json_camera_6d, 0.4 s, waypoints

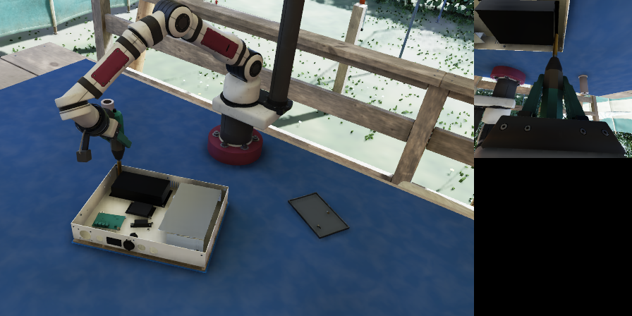R -299 -42 1088, 11 26 96, -96 -24 17, 34. Camera 768, 9 -81 -58
{"arm": {"position": [-0.299, -0.042, 1.088], "rotation": [-0.271, 0.937, -0.220, -0.956, -0.235, 0.175], "gripper": 0.034}}

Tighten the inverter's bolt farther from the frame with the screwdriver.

{"arm": {"position": [-0.300, -0.040, 1.091], "rotation": [-0.274, 0.937, -0.218, -0.956, -0.240, 0.171], "gripper": 0.000}}
